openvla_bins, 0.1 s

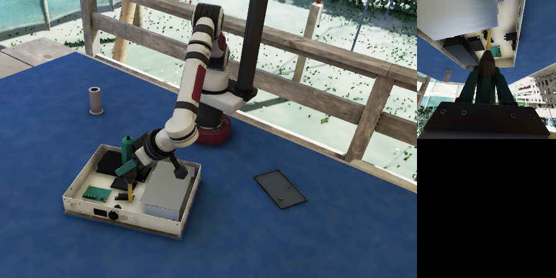R -208 71 953, -63 37 69, -52 46 -72, 34. Camera 768, 9 -81 -58

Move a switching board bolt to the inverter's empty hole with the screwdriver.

128 128 128 128 128 128 0
